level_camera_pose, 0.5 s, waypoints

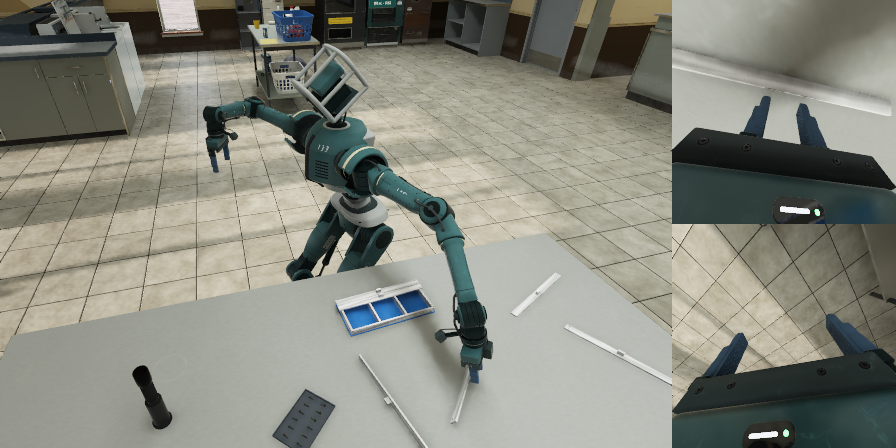R -481 738 1514, -1 100 0, -16 0 -99, 110. L 388 959 667, 23 97 -12, 46 0 89, 38. Base. Camera 999, 0 57 82, 100 0 0
R380684628499600500484500401110 L597740417523597488546500589038 B500500500

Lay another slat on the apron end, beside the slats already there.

L593743419523597488546500589038
